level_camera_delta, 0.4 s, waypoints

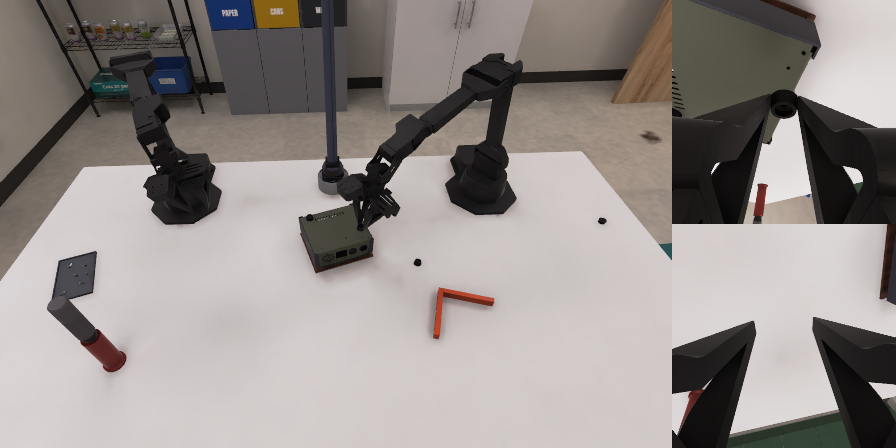R -345 614 664, 22 97 -8, 97 -22 10, 40. L 51 686 673, -30 94 -15, 56 4 -83, 18. Camera 810, -2 71 70, 100 2 0

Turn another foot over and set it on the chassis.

R478508503478464517500 L502512501496503499497
